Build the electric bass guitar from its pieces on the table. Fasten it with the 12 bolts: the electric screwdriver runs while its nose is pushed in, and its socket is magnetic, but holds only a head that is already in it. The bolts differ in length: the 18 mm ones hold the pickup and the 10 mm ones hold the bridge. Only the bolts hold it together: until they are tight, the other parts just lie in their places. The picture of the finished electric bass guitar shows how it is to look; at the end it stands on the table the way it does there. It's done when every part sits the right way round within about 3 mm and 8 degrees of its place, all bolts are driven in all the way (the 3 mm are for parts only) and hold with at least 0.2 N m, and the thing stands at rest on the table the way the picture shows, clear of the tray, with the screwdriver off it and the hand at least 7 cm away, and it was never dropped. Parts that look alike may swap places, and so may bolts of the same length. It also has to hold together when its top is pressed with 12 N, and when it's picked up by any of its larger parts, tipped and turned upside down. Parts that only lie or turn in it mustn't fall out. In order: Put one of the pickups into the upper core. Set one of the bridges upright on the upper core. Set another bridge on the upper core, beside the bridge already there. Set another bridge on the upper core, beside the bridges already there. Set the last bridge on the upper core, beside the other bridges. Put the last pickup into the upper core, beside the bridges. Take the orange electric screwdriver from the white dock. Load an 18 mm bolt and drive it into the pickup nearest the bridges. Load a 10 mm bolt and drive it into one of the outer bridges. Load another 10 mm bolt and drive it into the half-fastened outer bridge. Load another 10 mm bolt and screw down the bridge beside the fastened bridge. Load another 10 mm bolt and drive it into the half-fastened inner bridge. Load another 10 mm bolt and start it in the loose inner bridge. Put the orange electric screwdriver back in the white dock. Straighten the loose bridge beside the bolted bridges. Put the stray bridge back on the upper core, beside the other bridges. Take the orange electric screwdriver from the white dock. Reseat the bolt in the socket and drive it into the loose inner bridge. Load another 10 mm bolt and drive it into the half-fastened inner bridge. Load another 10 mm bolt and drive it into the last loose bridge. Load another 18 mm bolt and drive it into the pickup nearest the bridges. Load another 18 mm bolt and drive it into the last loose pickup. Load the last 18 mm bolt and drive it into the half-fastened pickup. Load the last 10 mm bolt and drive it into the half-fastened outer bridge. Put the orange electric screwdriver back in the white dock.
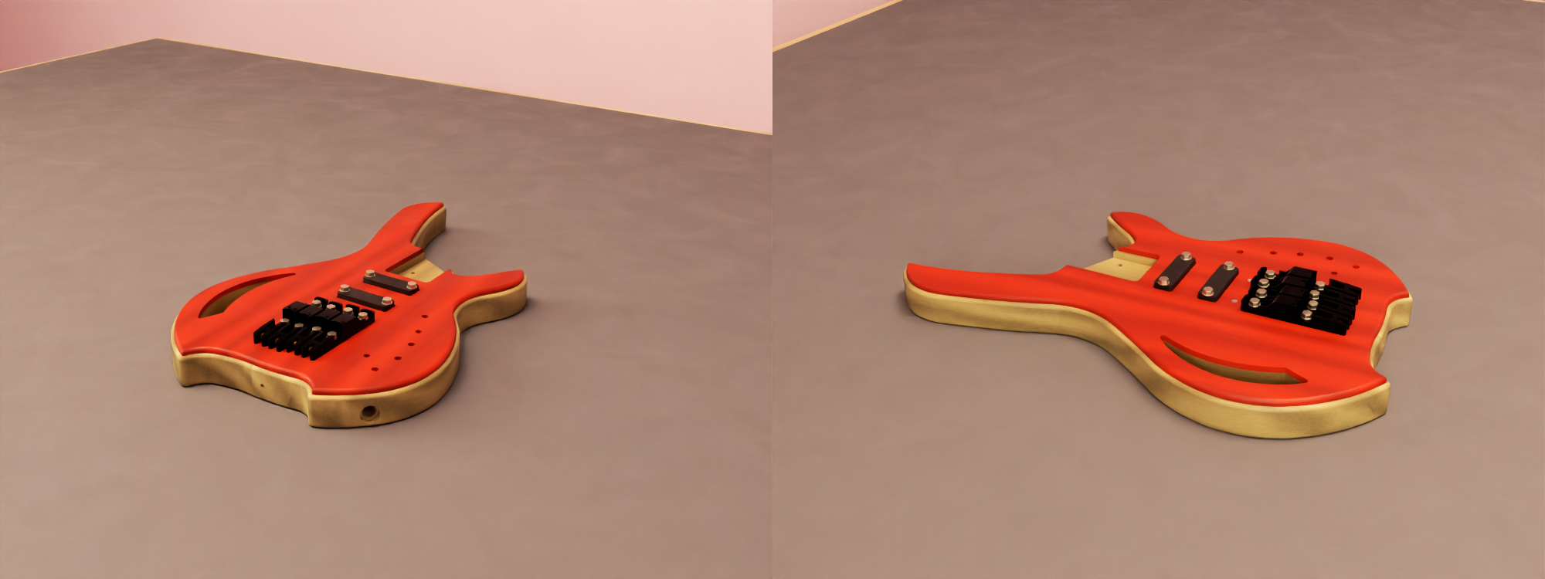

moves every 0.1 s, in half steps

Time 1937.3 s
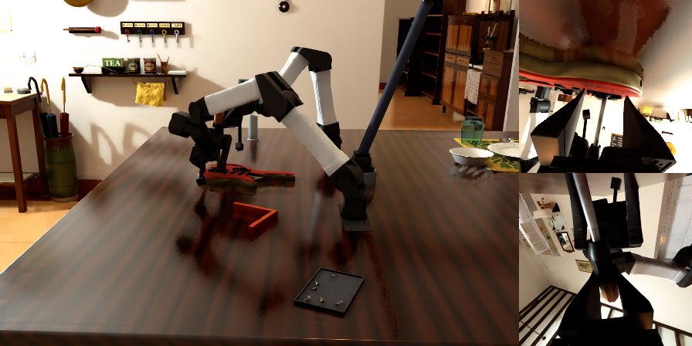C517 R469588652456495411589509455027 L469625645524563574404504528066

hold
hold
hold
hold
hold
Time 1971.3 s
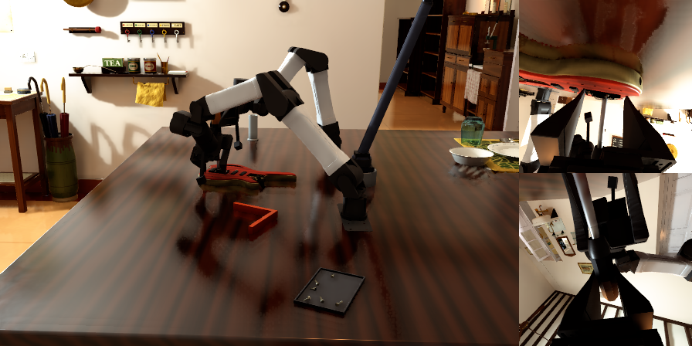C517 R467588653457496410590499457027 L470624645524564573404503529065

hold
hold
hold
hold
hold
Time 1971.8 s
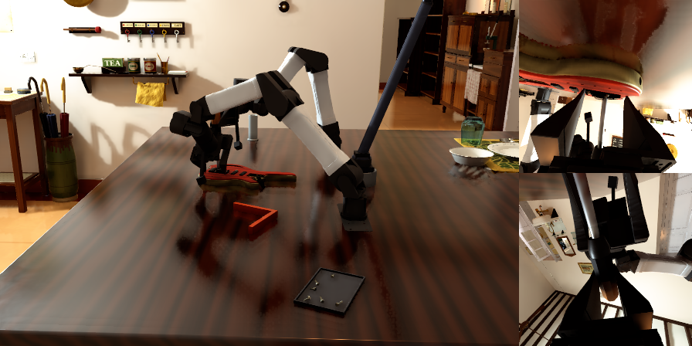C517 R466588653457496410590499457027 L470624645524564573404503529065

hold
hold
hold
hold
hold
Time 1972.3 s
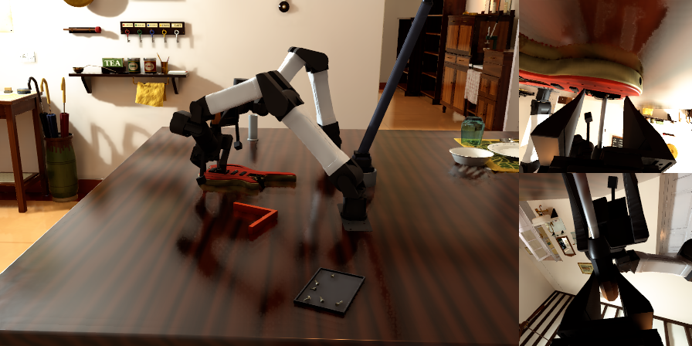C517 R467588653457496410590499457027 L470624645524564573404503529065

hold
hold
hold
hold
hold
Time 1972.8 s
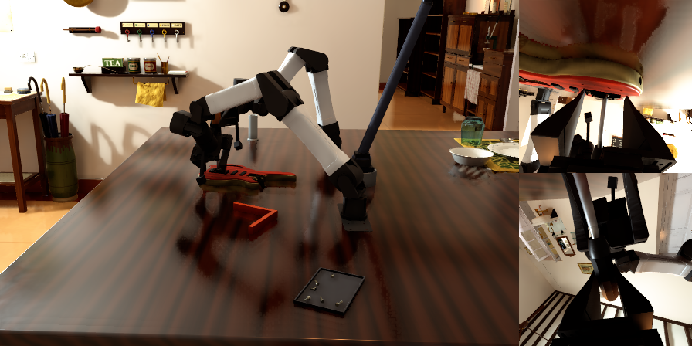C517 R467588653457496410590499457027 L470624645524564573404503529065

hold
hold
hold
hold
hold
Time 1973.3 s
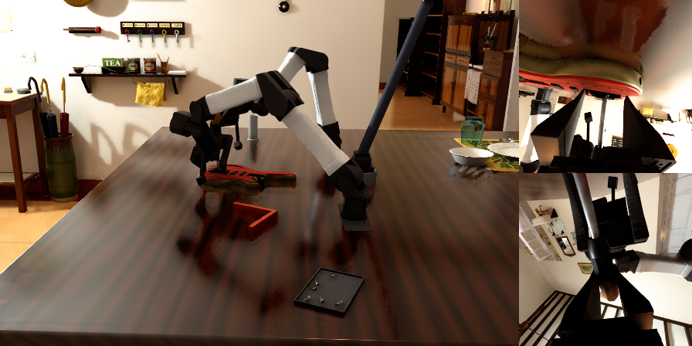C517 R467588653457496410590499457027 L470624645524564573404503529065

hold
hold
hold
hold
hold
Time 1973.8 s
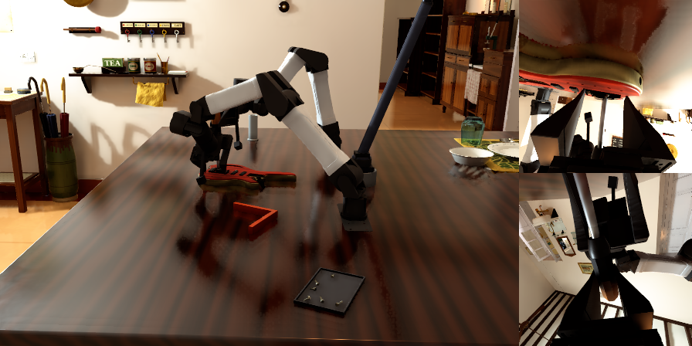C517 R466588653457496410590499457027 L470624645524564573404503529065

hold
hold
hold
hold
hold
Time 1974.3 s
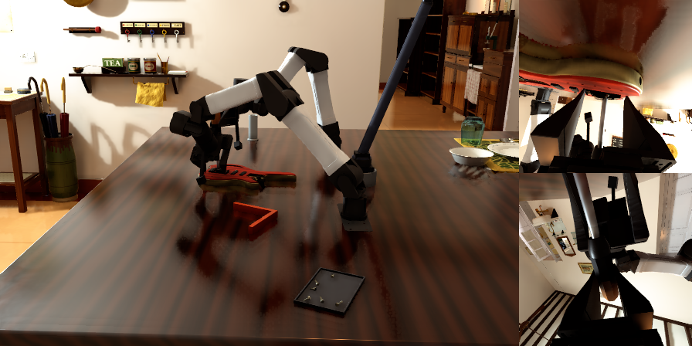C517 R466588653457496410590499457027 L470624645524564573404503529065

hold
hold
hold
hold
hold
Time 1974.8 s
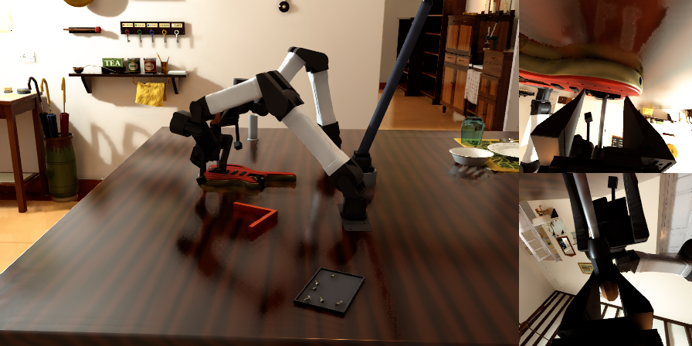C517 R467588653457496410590499457027 L470624645524564573404503529065

hold
hold
hold
hold
hold
